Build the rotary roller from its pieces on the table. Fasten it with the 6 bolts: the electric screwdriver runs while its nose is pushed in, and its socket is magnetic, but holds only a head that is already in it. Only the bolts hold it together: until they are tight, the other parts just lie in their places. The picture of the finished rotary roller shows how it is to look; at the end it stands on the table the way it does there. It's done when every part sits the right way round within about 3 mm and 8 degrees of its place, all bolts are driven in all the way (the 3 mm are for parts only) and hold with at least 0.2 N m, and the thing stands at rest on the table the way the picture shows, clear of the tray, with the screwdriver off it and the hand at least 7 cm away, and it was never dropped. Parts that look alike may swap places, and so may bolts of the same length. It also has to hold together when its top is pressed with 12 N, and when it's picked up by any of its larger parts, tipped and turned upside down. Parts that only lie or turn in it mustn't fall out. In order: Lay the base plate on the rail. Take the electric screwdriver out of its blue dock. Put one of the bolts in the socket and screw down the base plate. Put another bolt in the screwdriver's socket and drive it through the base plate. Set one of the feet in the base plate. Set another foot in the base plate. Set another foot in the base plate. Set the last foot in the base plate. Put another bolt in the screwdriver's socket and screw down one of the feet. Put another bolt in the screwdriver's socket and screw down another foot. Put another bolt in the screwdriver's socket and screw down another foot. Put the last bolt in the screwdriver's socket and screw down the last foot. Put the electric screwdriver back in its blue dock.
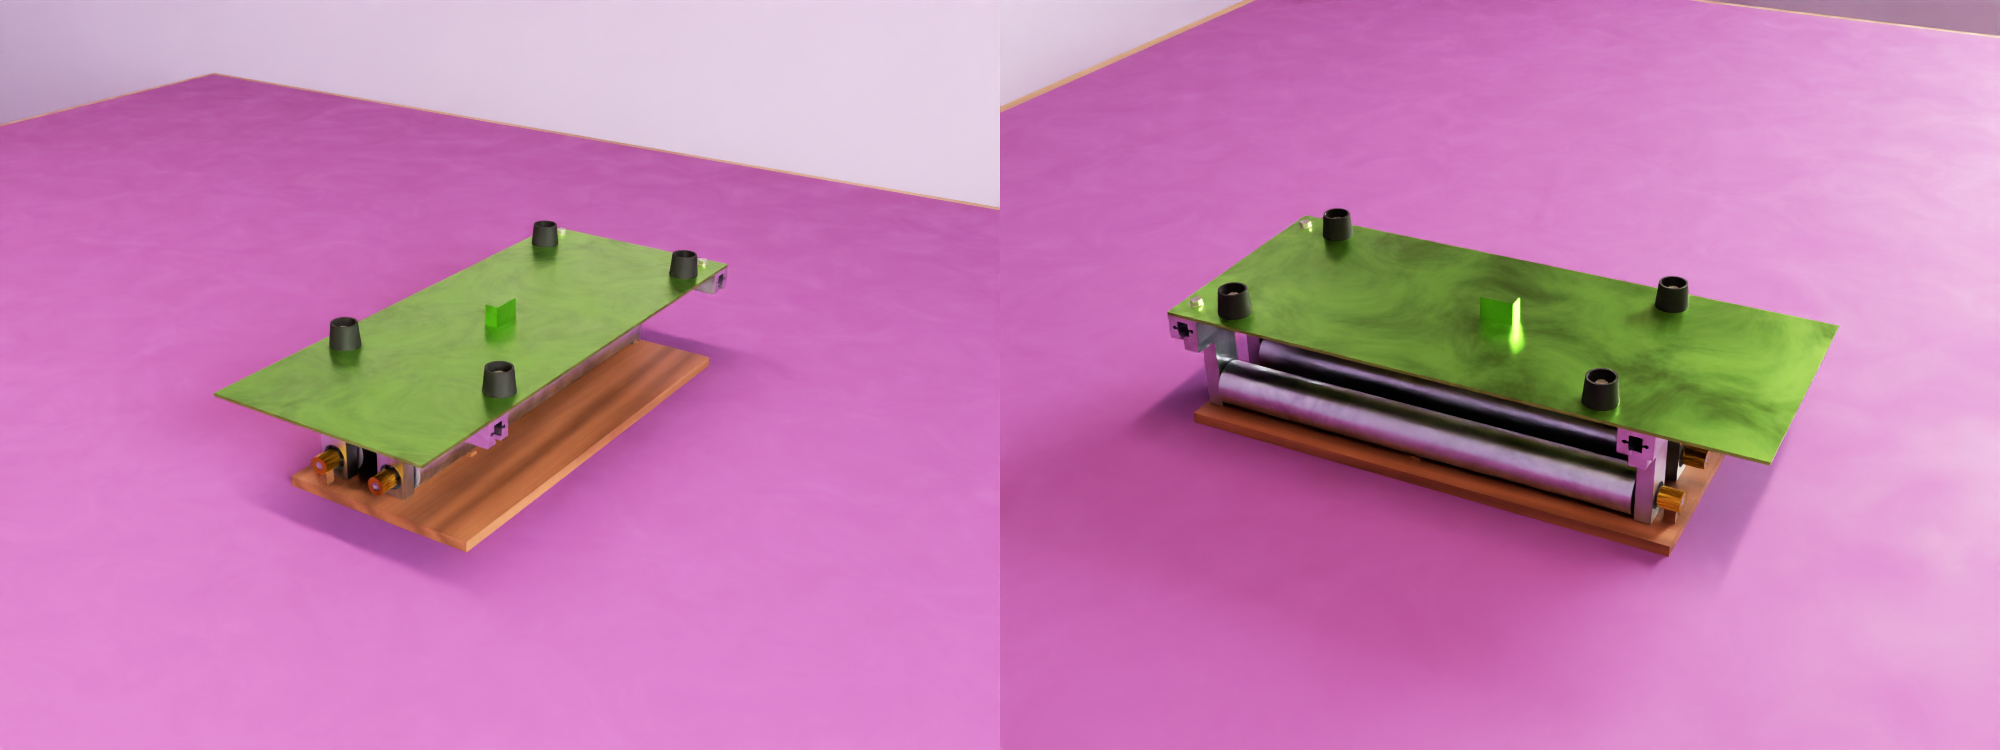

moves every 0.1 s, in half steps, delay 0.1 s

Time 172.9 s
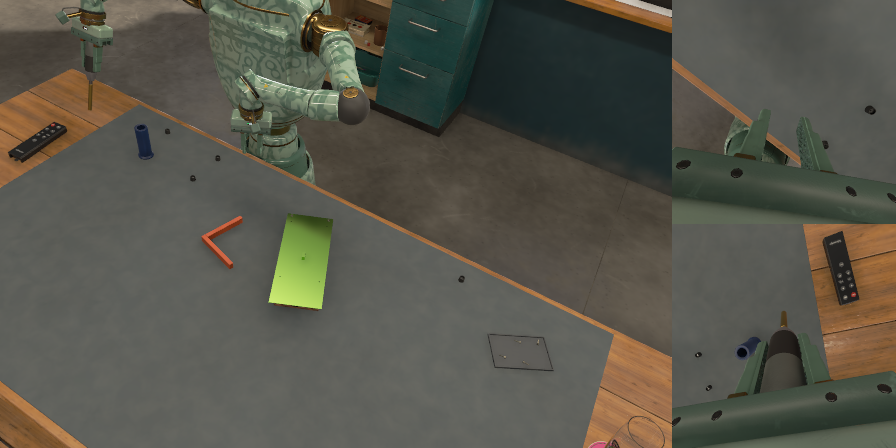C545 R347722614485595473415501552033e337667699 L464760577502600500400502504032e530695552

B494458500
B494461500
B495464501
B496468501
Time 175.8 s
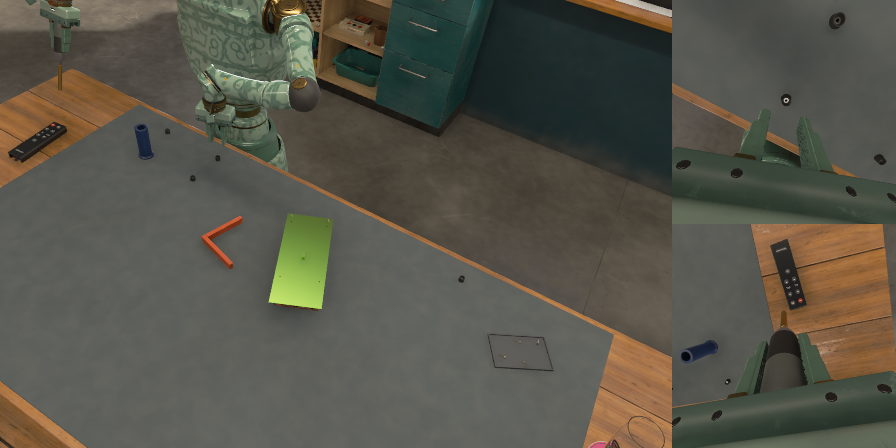C545 R320722635485595473414501552033e309667720 L436776602502600500404502527032e501707576

L497540504
L500524502
L500510500
hold
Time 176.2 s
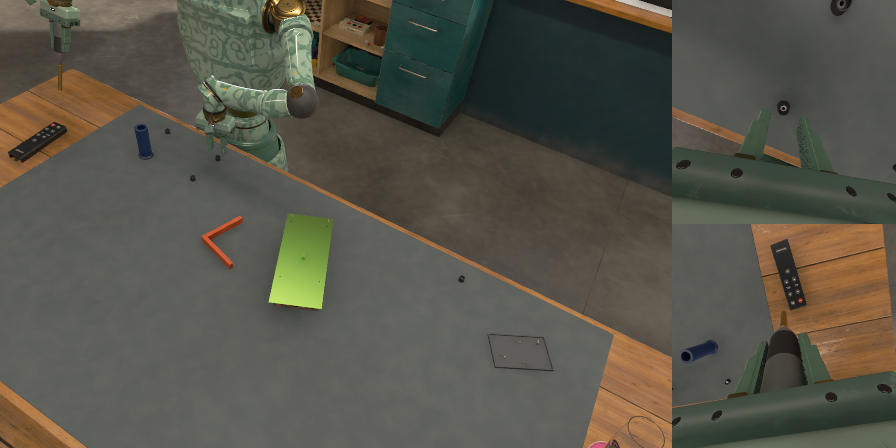C545 R320722635485595473414501552033e309667720 L435784603502600500405502532032e500712577

hold
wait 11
L500502500
L502516498
L503530496
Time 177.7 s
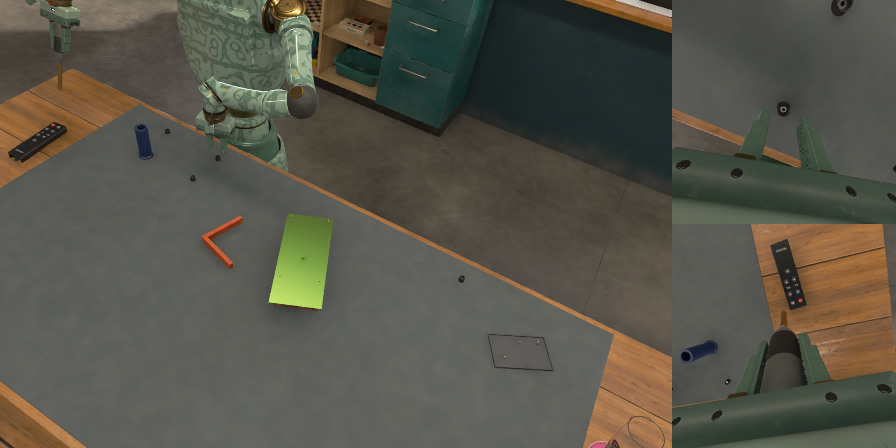C545 R320722635485595473414501552033e309667720 L435785603501600500405501531032e500712577

L503532496
L500526498
hold
hold
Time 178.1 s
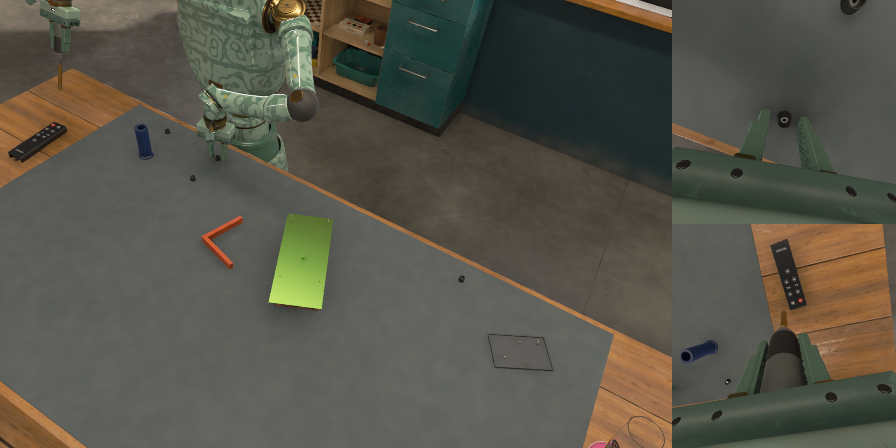C545 R320722635485595473414501552033e309667720 L435791602502600500405501531032e500716578

hold
hold
L502500500
L502500500500500500496
hold
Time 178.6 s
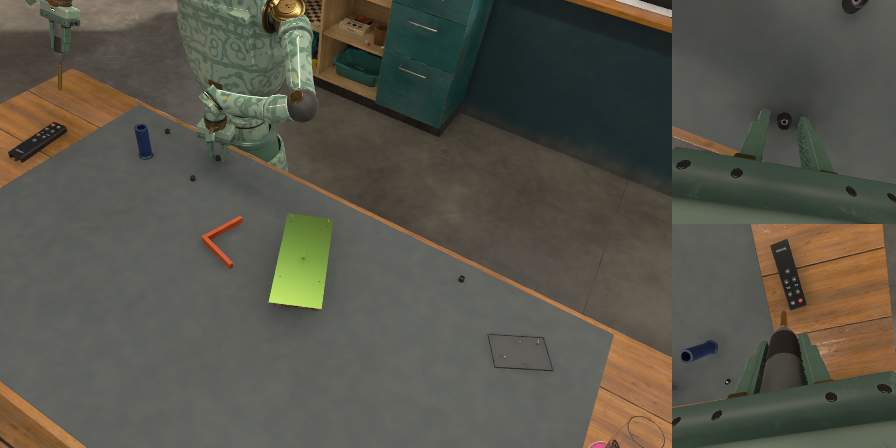C545 R320722635485595473414501552033e309667720 L435791602501600500405501531031e501716579

L500498500500500500496
hold
L500500500500500500496
hold
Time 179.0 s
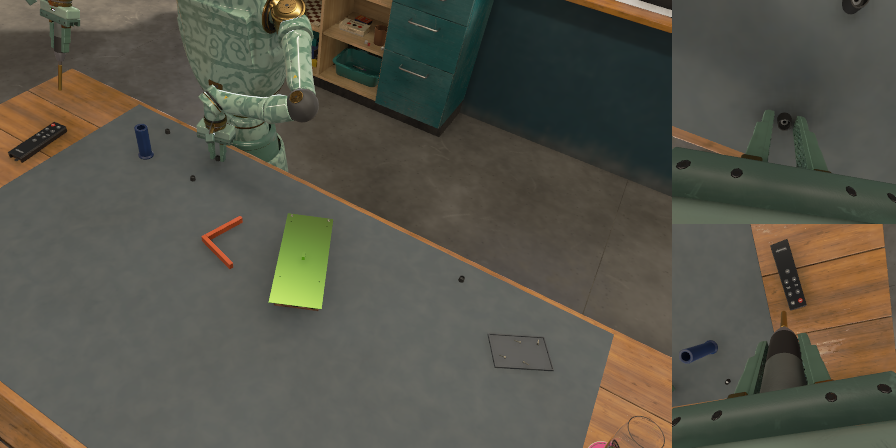C545 R320722635485595473414501552033e309667720 L435791602502600500405501531020e501716579

L502500502500500500496
hold
L500498502500500500496
L500498500
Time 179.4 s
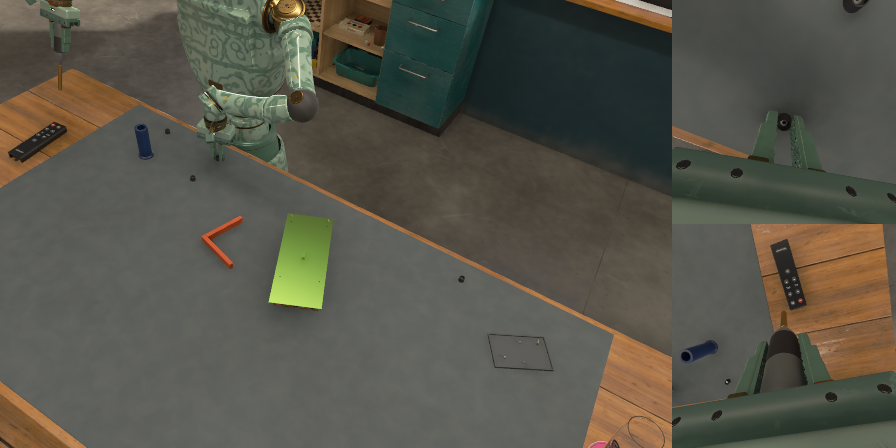C545 R320722635485595473414501552033e309667720 L435791602502600500405501531016e501716579

hold
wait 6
L500494500
L500480500
L509470491
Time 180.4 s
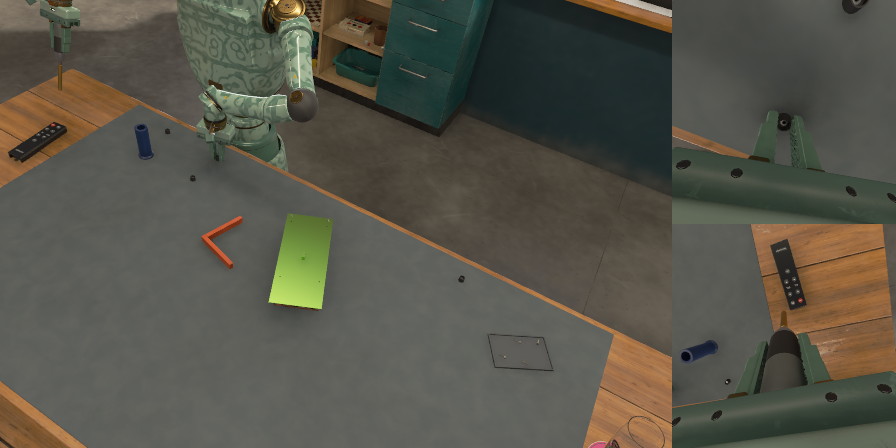C545 R320722635485595473414501552033e309667720 L435791602502600501405501531016e501716579

L528468474
L550470453
L569472434
L579476426
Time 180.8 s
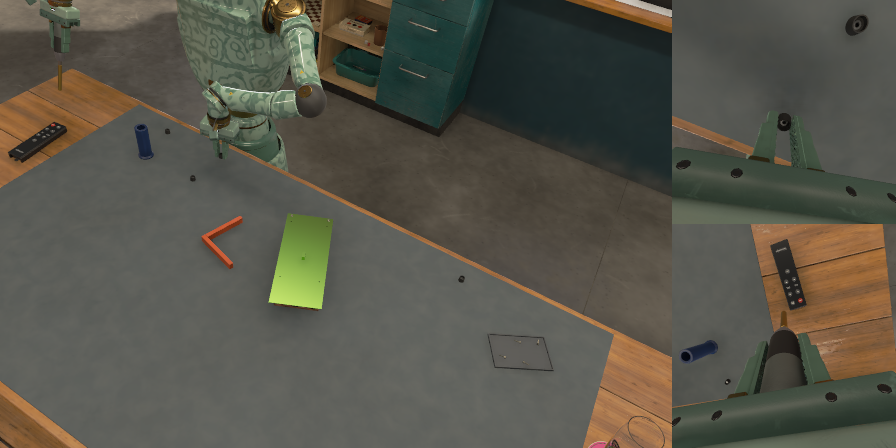C545 R320722635485595473414501552033e309667720 L441785596502600500405501531016e508711579

L579480426
L574482429
L575480427
L577480423
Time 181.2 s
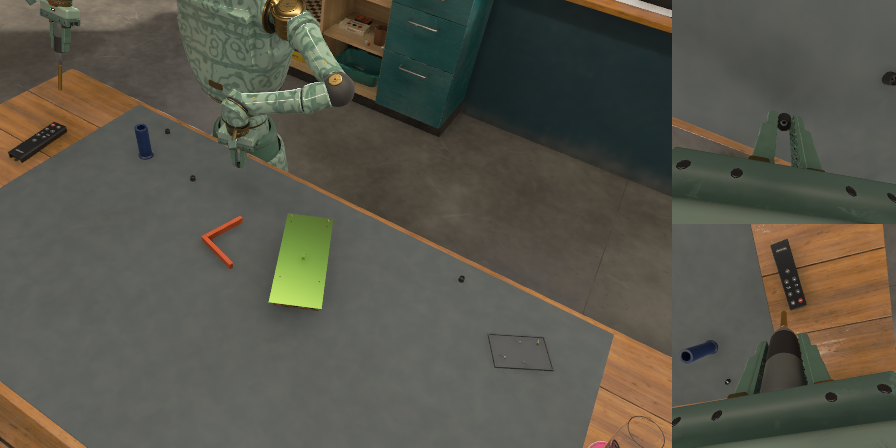C545 R320722635485595473414501552033e309667721 L457780581501600501405501532016e526704584

L581482424
L583480424
L583476424
L582476422
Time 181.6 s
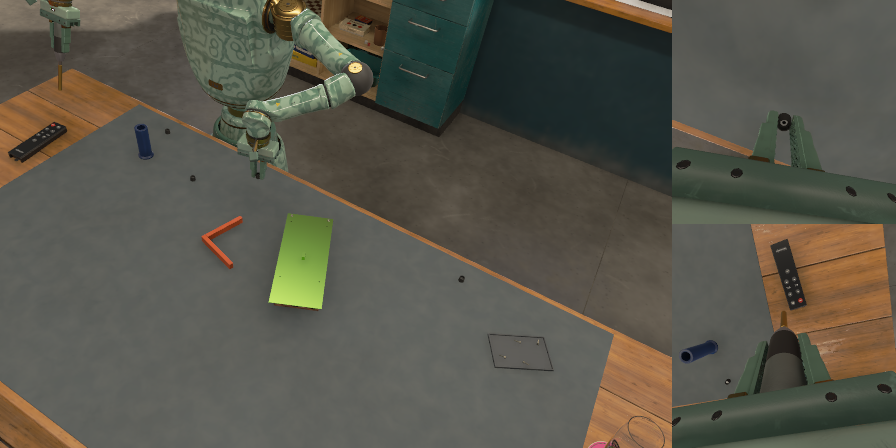C545 R320722635485595473414501552033e309667721 L473776565502600501405501532016e538699592

L576478421
L576478419
L576478421
L578476419
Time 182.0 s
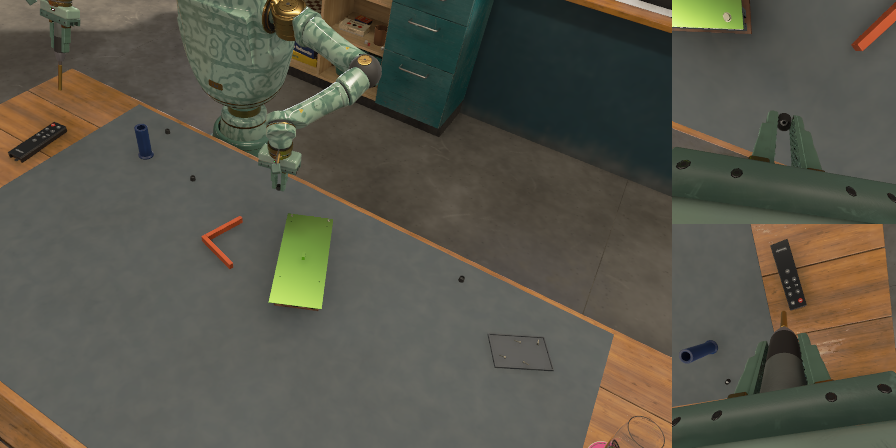C545 R320722635485595473414501552033e309667721 L490772549502600501405501532016e543696596

L580476420
L580478420
L578480419
L575484423
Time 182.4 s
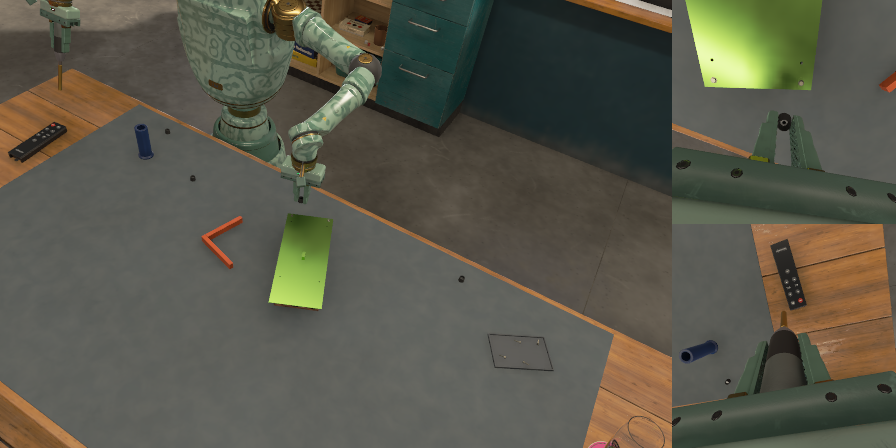C545 R320722635485595473414501552033e309667720 L506767532502600501405501532016e542695595

L568488430e468500473
L555500446
L536518467
L519526485
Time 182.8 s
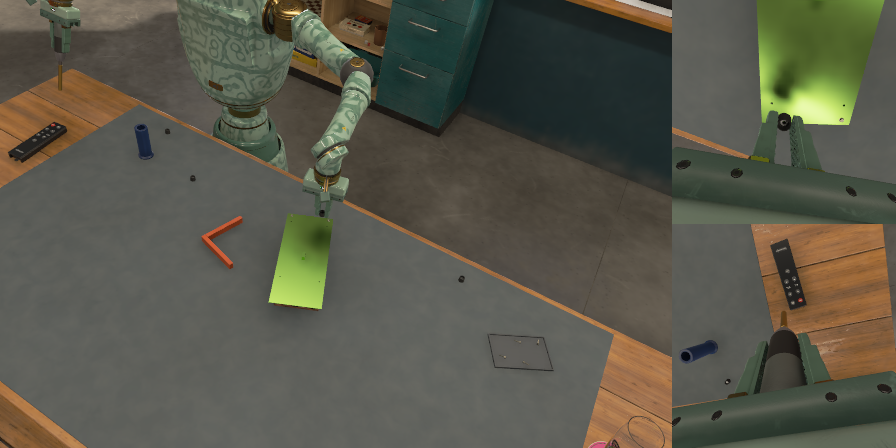C545 R320722635485595473414501552033e309668720 L520765518501600501405501531016e536696589

L507516495
hold
hold
hold
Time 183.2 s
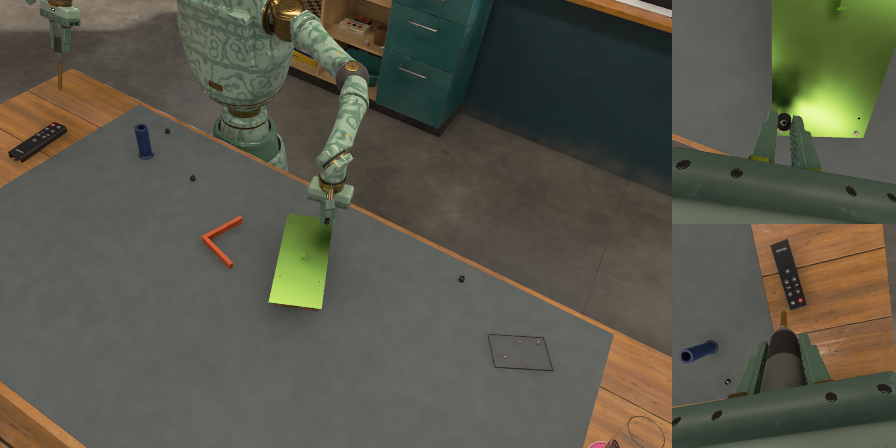C545 R320722635485595473414501552033e309668720 L523768516502600501405502532016e534698588

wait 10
L500502502
L502506502
L501508504
L501508506
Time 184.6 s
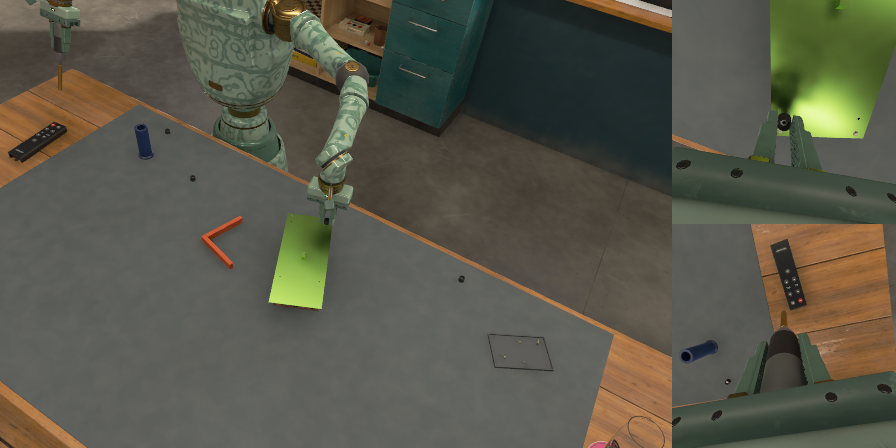C545 R320722635485595473414501552033e309668720 L523769516502600501405502531016e534698588

L503506507
L503506505
L504508503
L504508503
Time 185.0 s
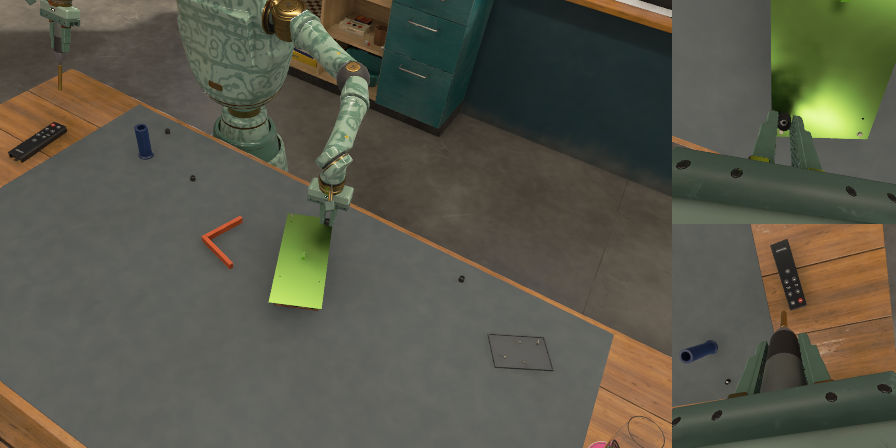C545 R320722635485595473414501552033e309668720 L523771517502600501405502531016e534698588

L502508502
L502506502
L502508502
L502508502
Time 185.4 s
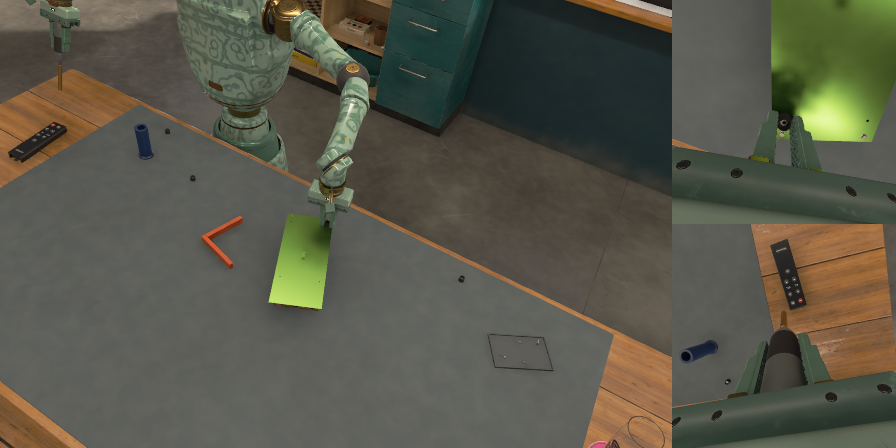C545 R320722635485595473414501552033e309668720 L523773517502600501405502532016e534699588

L502508502
L502506502
L500498500
hold
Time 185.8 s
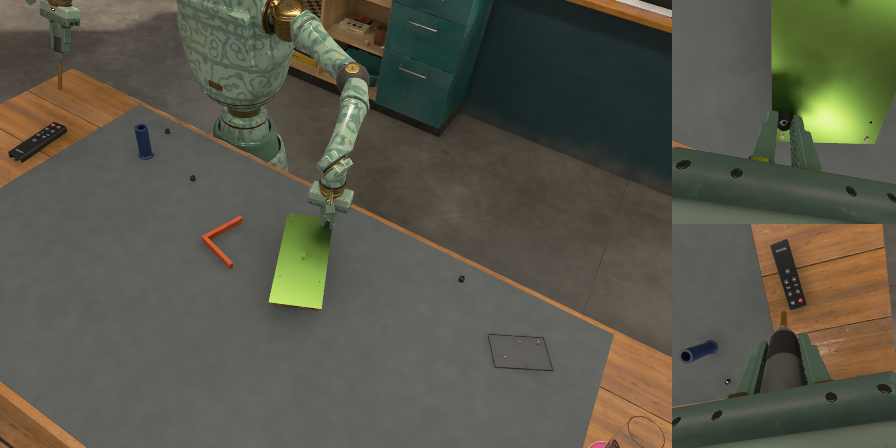C545 R320722635485595473414501552033e309668720 L523774517502600500405502531016e534699589

hold
L502500502
hold
hold
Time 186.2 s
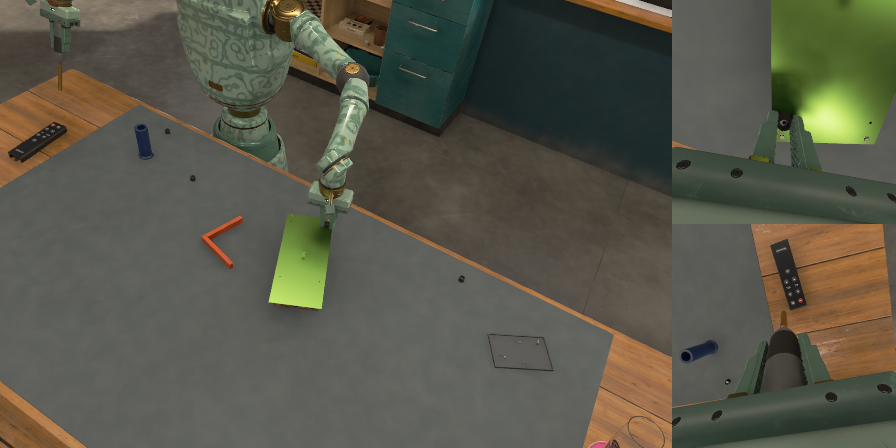C545 R320722635485595473414501552033e309668720 L523774517502600501405502531016e534699588

L500498502500500500514
hold
hold
hold
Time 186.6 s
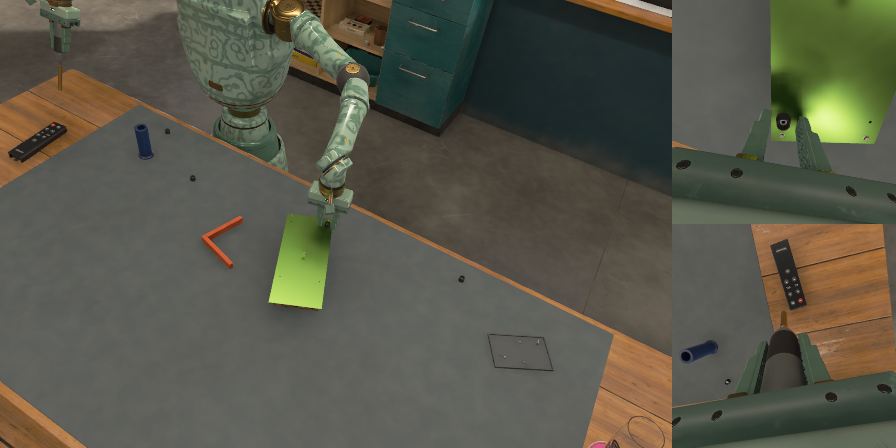C545 R320722635485595473414501552033e309668720 L523774518502600501405502531030e534699589

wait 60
L500490500
L498476500
L484472514
L462478534500500500505
L441490553
